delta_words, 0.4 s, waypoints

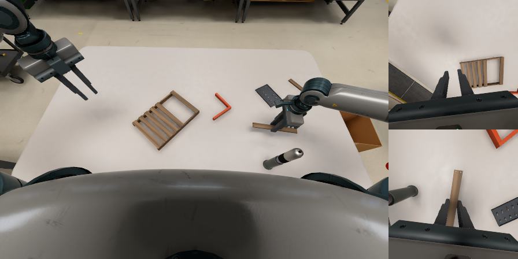R 391 624 302, 0 100 0, 16 0 99, 24. L -388 414 339, 0 100 0, 68 0 73, 28. Base. Camera 706, 0 91 42, 100 0 0

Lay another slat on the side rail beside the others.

R left 166 away 46 cw 11 tipleft 1 close 2 L left 2 up 1 tipaway 0 B500500500
